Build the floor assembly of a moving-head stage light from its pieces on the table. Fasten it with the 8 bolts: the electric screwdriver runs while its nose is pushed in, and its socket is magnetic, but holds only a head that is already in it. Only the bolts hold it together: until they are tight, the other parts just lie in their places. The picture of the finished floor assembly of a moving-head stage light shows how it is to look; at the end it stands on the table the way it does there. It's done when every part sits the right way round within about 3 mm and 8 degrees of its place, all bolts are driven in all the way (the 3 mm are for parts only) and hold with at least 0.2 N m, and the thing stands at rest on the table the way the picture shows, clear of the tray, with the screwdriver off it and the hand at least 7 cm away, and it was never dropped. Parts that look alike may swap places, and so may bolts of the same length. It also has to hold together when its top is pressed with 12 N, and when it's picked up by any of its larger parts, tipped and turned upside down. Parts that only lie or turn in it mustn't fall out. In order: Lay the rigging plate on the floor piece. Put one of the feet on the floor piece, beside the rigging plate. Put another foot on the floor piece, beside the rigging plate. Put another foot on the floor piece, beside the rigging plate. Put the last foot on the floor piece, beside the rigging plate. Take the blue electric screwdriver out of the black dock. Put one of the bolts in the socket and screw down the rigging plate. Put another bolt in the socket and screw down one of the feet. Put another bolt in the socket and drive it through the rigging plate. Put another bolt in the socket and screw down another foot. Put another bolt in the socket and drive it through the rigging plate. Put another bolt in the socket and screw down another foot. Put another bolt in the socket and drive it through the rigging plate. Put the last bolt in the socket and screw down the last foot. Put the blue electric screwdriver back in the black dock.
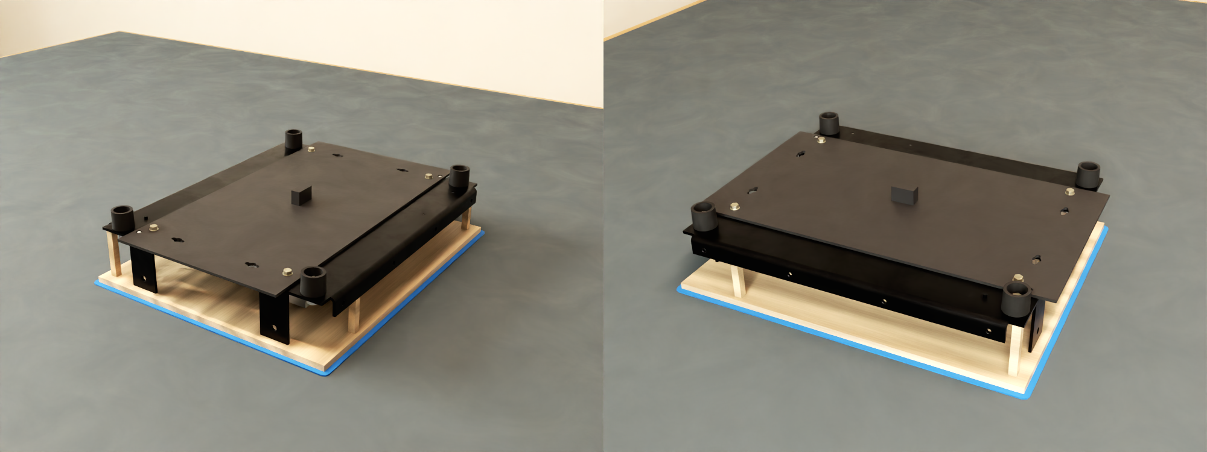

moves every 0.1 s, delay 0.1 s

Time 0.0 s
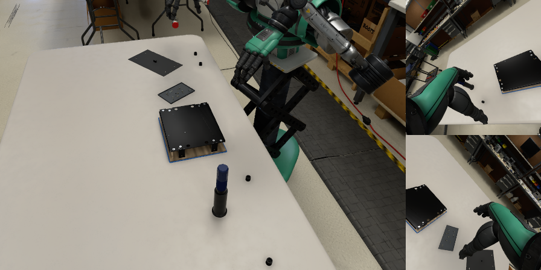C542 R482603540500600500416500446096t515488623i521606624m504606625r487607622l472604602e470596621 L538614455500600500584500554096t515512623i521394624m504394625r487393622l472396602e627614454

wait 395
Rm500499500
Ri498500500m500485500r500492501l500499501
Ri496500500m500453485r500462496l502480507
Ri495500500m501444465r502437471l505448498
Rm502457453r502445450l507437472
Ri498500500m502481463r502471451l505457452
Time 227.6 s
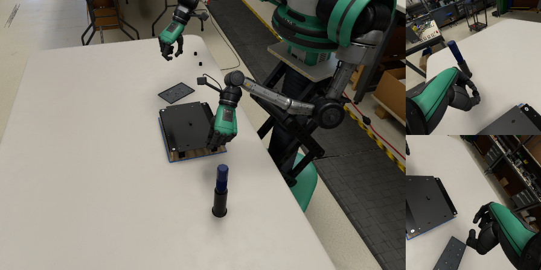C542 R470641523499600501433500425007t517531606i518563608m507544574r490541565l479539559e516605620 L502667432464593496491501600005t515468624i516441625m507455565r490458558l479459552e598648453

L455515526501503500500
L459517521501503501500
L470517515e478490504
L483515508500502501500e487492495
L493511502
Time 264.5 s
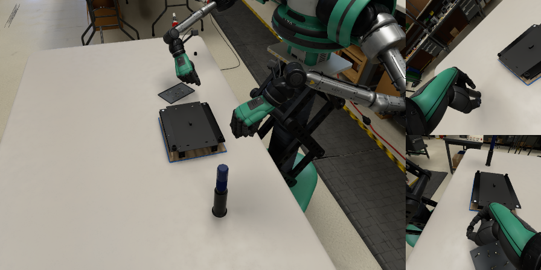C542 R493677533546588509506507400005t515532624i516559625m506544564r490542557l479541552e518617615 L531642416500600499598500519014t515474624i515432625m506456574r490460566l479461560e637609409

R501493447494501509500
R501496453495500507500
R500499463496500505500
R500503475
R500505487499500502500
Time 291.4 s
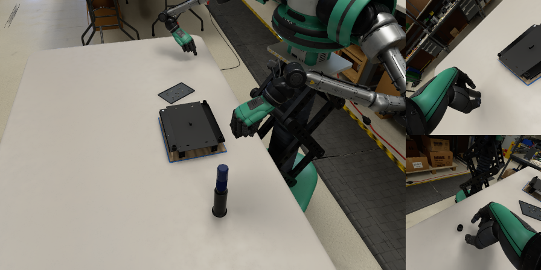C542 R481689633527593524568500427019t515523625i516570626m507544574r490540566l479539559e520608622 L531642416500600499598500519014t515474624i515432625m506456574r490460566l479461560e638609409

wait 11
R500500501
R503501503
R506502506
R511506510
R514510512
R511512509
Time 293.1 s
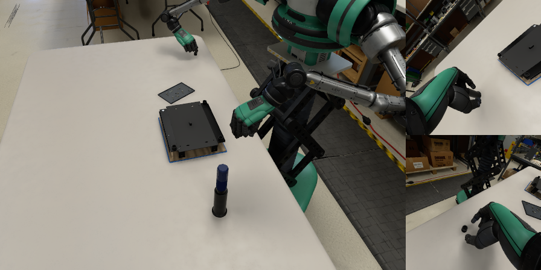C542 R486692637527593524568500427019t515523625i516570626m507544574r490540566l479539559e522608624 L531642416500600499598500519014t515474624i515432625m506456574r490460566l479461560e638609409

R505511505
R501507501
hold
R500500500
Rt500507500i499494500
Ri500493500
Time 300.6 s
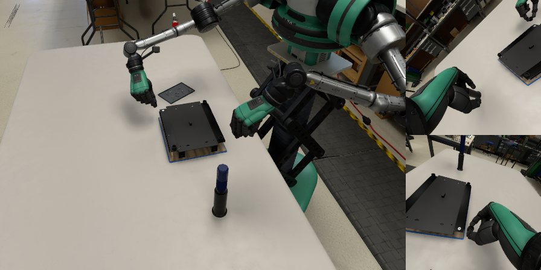C542 R450676497535593502505501400004t515532625i516559626m507544565r490542557l479541552e500615559 L531642416500600499598500519014t515474624i515432625m506456574r490460566l479461560e638609409

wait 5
Rt502509497
hold
hold
Rt501508498
hold
hold
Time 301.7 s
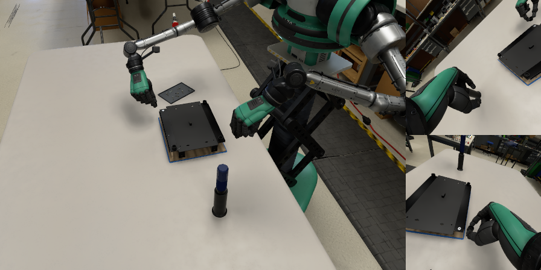C542 R450676497535593502505501400004t515532625i516559626m507544565r490542557l479541552e500615559 L531642416500600499598500519014t515474624i515432625m506456574r490460566l479461560e638609409

hold
Rt500509498
hold
hold
hold
hold
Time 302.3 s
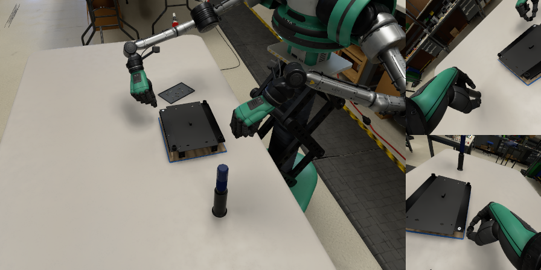C542 R450676497535593502505501400004t515532625i516559626m507544565r490542557l479541552e500615559 L531642416500600499598500519014t515474624i515432625m506456574r490460566l479461560e638609409

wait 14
Rt501509497
hold
R501501500
R506503500
R513506501t501508498
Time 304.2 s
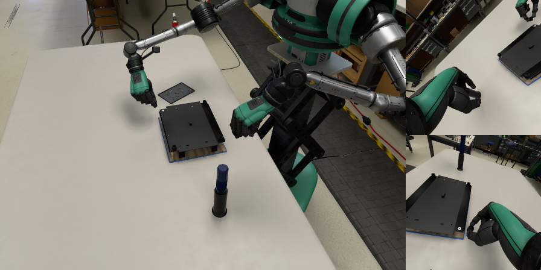C542 R452677496535593502505501400004t515532624i516559626m507544565r490542557l479541552e500616560 L531642416500600499598500519014t515474624i515432625m506456574r490460566l479461560e638609409

R518511500
R519513500
R512512500
R504508500
R501504499
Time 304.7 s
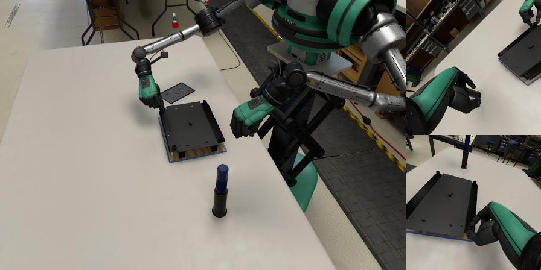C542 R458682497535594502505501400005t515532625i516559626m507544565r490542557l479541552e503622566 L531642416500600499598500519014t515474624i515432625m506456574r490460566l479461560e638609409

Rt501506499i501494498
Rt500502500i500499500
Rt500500499i500501500
Rt500498500i500503501
Rt500497500i500503500
Rt500497500i500504500
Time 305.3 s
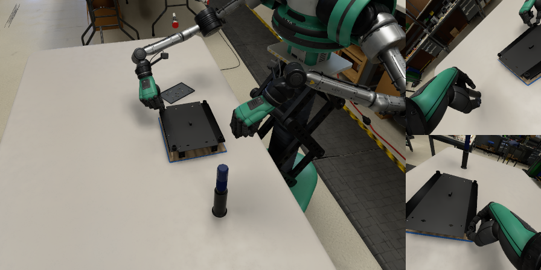C542 R458683496535593502505501400006t515531624i516559626m507544565r490542557l479541552e504622566 L531642416500600499598500519014t515474624i515432625m506456574r490460566l479461560e638609409

Rt500494500i499510499m500500502r500499502l500499501
Rt500496500i499510499m500499505r500500503l500498503
Rt500498500i499509499m500500506r500499504l500498505
Ri500502500m500500506
Ri500498500m499500504r500500502l500500503
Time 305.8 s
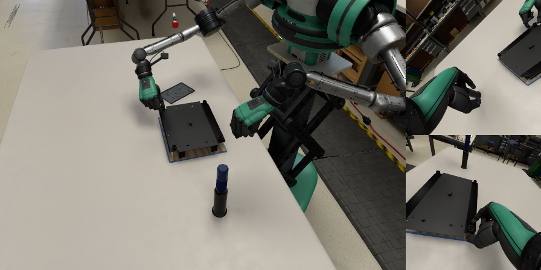C542 R458683496535593502505501400016t515526624i515570625m507543570r490541561l479539556e504622566 L531642416500600499598500519014t515474624i515432625m506456574r490460566l479461560e638609409

Rr500500502
Ri500498500m500500502r500500502l500500502
Rr500500502
Rr500499503
hold
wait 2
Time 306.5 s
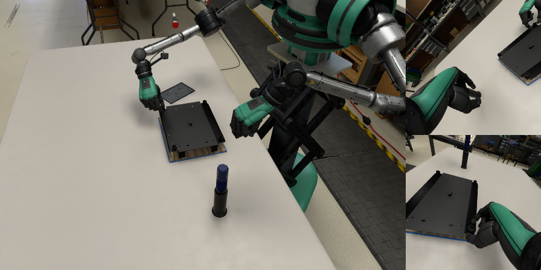C542 R458683496535593502505501400015t515526624i515568625m507543574r490540566l478539559e504622566 L531642416500600499598500519014t515474624i515432625m506456574r490460566l479461560e638609409

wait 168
R500498501t500503500i500498500 Lt500504500i500496500
R500493501t500509500i500492500 L500501499498502501500t500510500i500491500
R499487503499503501500t500504500i500495500 L500502497494505503500t500515500i500486500
R499481509498510502500t500506499i500495499m500500499r500500499l501500499 L499505495489509505500t500517500i500483500
R499478519498517504500t501507498i501494498m500500497r500500497l501500497e509507552 L498507494485513507500t500518500i500482500
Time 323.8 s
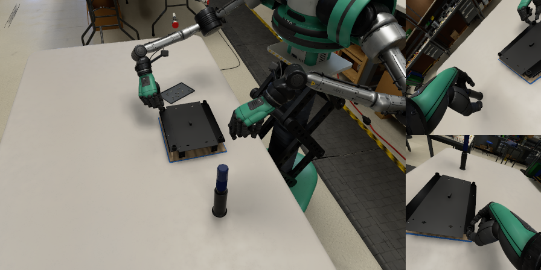C542 R457678498534594499499500400006t515532624i515562625m507543574r490540566l479539559e504624572 L530643414496600491599505512035t515487624i515419625m506456574r490460566l479461560e640607409

R499477527497523505500i501494498 L498509492481516508500t500519500i500482500
R500480532496527505500m500500497r500500497 L499510491479518509500t500518499i500483499
R500486534495529505500i500498500m500500497r500500497l500500498 L499511490478518509500t500514498i500488498
R501491534495529505500m500500497l500500498 L498511489478518510500
R502495534495529504500t500501500m500500497r500500497l500501498 L498510488478519510500
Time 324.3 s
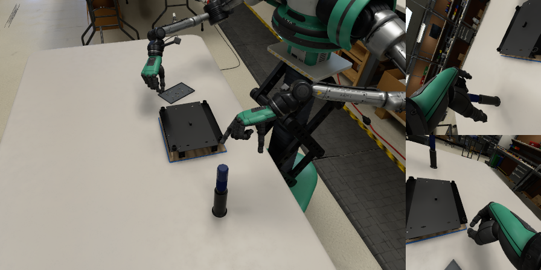C542 R457669515517596478449490414000t516539623i516556624m507544569r490540561l479539555e515623605 L528648407471586458595518473071t515512623i515395624m506456574r490460566l479461560e647600409

R503497534495529504500t500502500i500499500m500500497r500501497l500501498 L498510488478519509500t500501500
R503499534496529503500i500499500m500500497 L498511488478518509500
R504500535496528502500i500499500m500500497l500501499 L499513488479518510500
R505502538497527500500t499501500i500499500m500501498r500501499l500501499e528485529 L499513487479519510500
R506504543499525498500t499501500i500499500 L499512486478519509500
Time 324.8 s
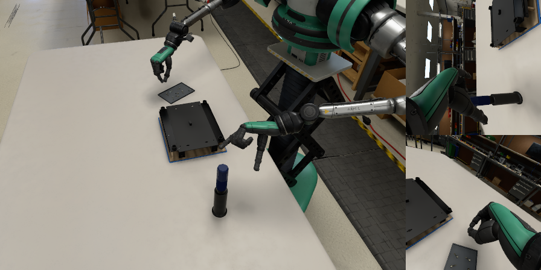C542 R458668531501595468418482446000t516540623i516555624m507544565r490541558l479541553e529613626 L527653401445562444578516440072t515512623i515395624m506456574r490460566l479461560e651597410

R506509551503521495500t500502500i500499500r500501499 L499512486478518509500
R507515553506515493500i500498500 L499513486478518510500
R508520546509508492500 L498513486478518510500
R507523537509503492500t500502499 L498512486479518509500
R504519526508500494500t500503499i500497499 L498511487481516508500
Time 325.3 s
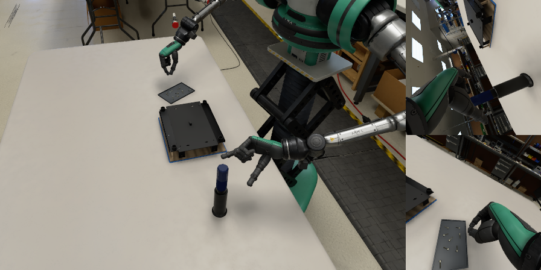C542 R462677555505597478407497465000t516541623i516554624m507545565r490542558l478541552e538606634 L525658393417525450550495414072t515512623i515395624m506456574r490460566l479461560e651608414

R503513516505499496500t499496501i499503501m499499509r500498508l500498506 L497509488484514507500
R501506508 L498506492488510505500
L499503495492507503500
R500500501501500500500t500498501 L500502497
Rm500500501r500500501l501500502
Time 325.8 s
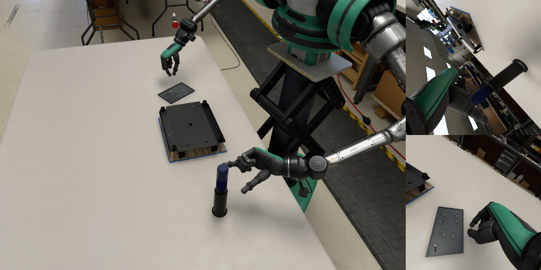C542 R463679558507598481407500464000t515537624i516557625m506543573r490540565l478539558e537604634 L524660391410512459539484409072t515512623i515395624m506456574r490460566l479461560e648613415

L500500500500500500500
hold
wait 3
Li501500500m500501503r500500501
Li503499500m499497520r500502512l500501504
Li505499500m498475542r499491538l500500524
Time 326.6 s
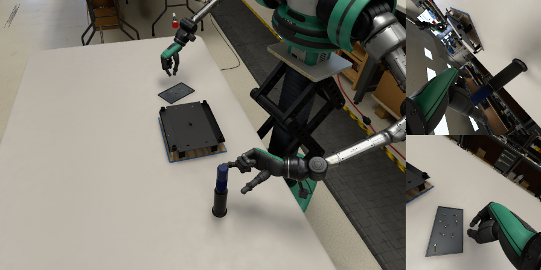C542 R462680558507598481407500464000t515537624i516557625m506543574r490540566l479539560e537604634 L524660391410512459539484409071t515512623i516395624m506457579r490460569l479461560e648613415

Li505499500m498451546r498462553l496478545
Lm499442531r498435542l491444541
Lm500463510r499442519l492439521
Lm500480500r500472502l496459500
Lr500488498l501483494
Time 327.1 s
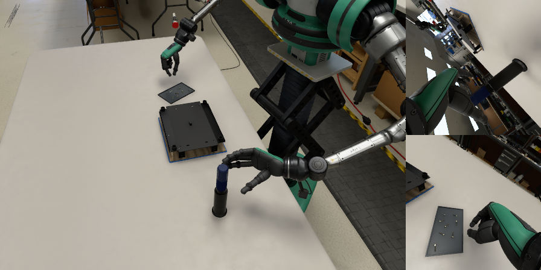C542 R462680558507598481407500464000t515537624i516557625m506543574r490540566l479539560e537604634 L524660391410512459539484409096t515512623i521394624m504398625r488398623l471403606e648613415

Ll501493496
hold
Ll499494497
hold
hold
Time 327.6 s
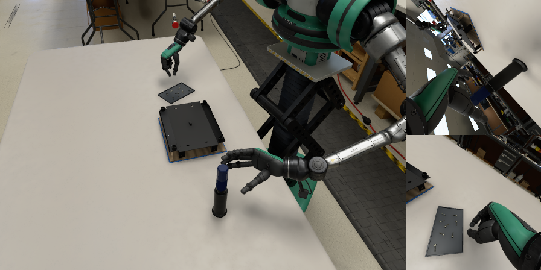C542 R463680558507598481407500464000t515537624i516557625m506543574r490540566l479539560e537604634 L524660391410512459539484409096t515512623i521394624m504394625r488393622l472396603e648613415

hold
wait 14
L497500499
L493501497
L487502493
L482503490
